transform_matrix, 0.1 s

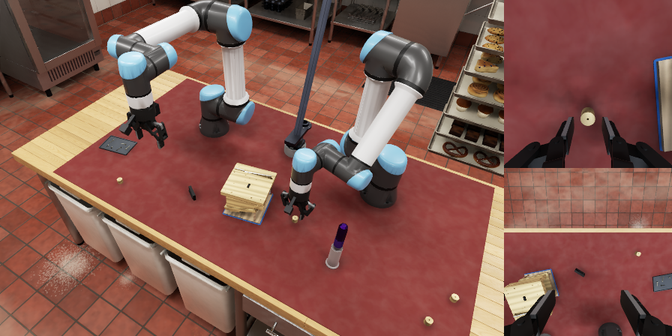R 590 -279 360, -1 0 -100, 0 -100 0, 85. L 369 184 51, 0 0 -100, 0 -100 0, 40. Camera 1221 484 1143, -62 -36 -70, -52 86 2
right matrix: 1.000 0.000 -0.008 0.590 0.000 -1.000 -0.001 -0.279 -0.008 0.001 -1.000 0.360; gripper: 0.085
left matrix: 1.000 0.000 0.004 0.369 0.000 -1.000 -0.001 0.184 0.004 0.001 -1.000 0.051; gripper: 0.040

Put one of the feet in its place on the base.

left matrix: 1.000 0.000 0.006 0.369 0.000 -1.000 -0.001 0.184 0.006 0.001 -1.000 0.043
